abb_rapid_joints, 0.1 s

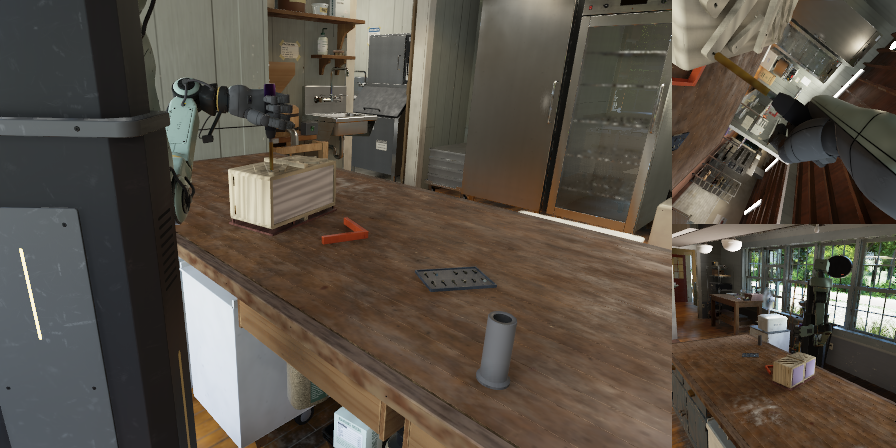R joints -2 18 111 -86 -93 -38, 504 -237 319, -57 -82 -7, 82 -57 -4, 0, tips 44 76 123, 27 48 79, 7 48 78, -13 44 72. Torso joints 593. Base. Camera -622 -312 425, 95 -3 -32, -3 -100 2
MoveAbsJ [-2.3,18.4,110.7,-85.8,-93.1,-38.0], vmax, fine, tool0;
g_MoveTo 0.0;
Set_thumb [44.2,75.6,123.4];
Set_index [27.0,48.5,78.8];
Set_middle [6.9,48.2,78.5];
Set_ring [-13.2,44.2,71.7];
Set_torso [593.2];
Set_base [0.0,0.0,0.0];

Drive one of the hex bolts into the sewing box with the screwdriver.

MoveAbsJ [-2.2,18.0,110.0,-86.2,-92.7,-37.9], vmax, fine, tool0;
Set_thumb [43.2,78.1,121.7];
Set_index [27.9,55.4,71.6];
Set_middle [7.1,54.4,68.8];
Set_ring [-14.2,52.9,65.7];
